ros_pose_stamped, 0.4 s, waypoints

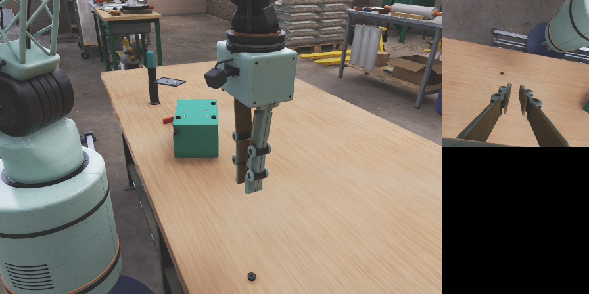R -126 -487 190, 2 0 -100, 89 46 2, 24. Base. Camera -679 -460 538, 89 4 -46, 5 -100 0
pose: {position: {x: -0.1257, y: -0.4866, z: 0.1897}, orientation: {x: 0.518, y: 0.855, z: 0.005, w: 0.010}}
gripper: {position: 0.0241}
base: {forward: 0.0000, left: 0.0000, turn_left: 0.000}

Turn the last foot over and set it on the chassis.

pose: {position: {x: -0.1251, y: -0.4862, z: 0.1898}, orientation: {x: 0.518, y: 0.855, z: 0.004, w: 0.008}}
base: {forward: -0.0272, left: -0.0132, turn_left: 0.000}
